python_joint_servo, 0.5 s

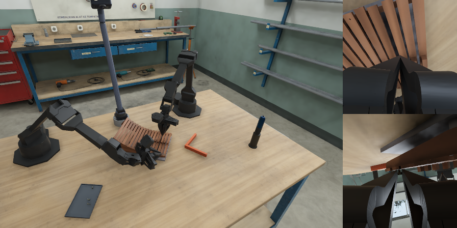R joints 43 48 73 85 50 -106, 410 70 47, -15 91 -39, -99 -12 10, 6. L joints 53 7 113 2 45 -6, 304 141 71, 14 -22 -96, 85 53 0, 0. Camera 1048 -253 751, -72 43 -54, 49 87 4
right.servo_j([0.751, 0.846, 1.271, 1.481, 0.878, -1.850])
right.gripper.move(0.006)
left.servo_j([0.921, 0.124, 1.972, 0.030, 0.778, -0.109])
left.gripper.move(0.000)

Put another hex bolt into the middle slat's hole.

right.servo_j([0.751, 0.845, 1.271, 1.471, 0.882, -1.837])
right.gripper.move(0.021)
